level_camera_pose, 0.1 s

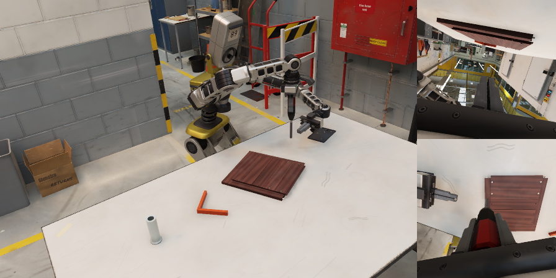R 306 680 1445, 0 100 0, -33 0 -94, 32. L 372 861 1546, -75 14 -65, 65 0 -76, 2. Base. Camera 982, -5 49 87, 99 11 0
R576670611500600500467500406032 L593715636425514435565500424002 B500500500

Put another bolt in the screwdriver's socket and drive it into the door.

R583666621500600500467500406000 L593715637425514435565500424000
